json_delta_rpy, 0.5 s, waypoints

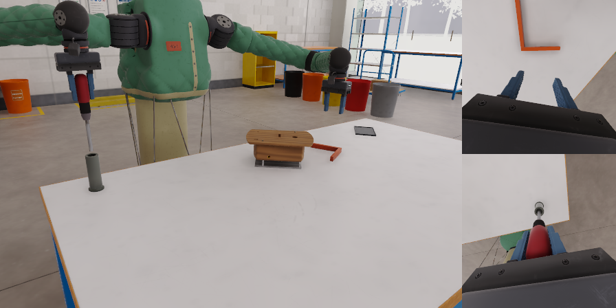R 534 -513 298, 0 0 -100, -2 -100 0, 35. L 665 440 170, 0 0 -100, -98 -18 0, 59. Camera 1578 -705 477, -78 53 -34, 56 83 1

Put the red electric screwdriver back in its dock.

{"right": {"position": {"x": -0.1, "y": -0.7, "z": -56.9}, "grip": 0.23}, "left": {"position": {"x": 0.2, "y": -0.1, "z": -0.1}}}
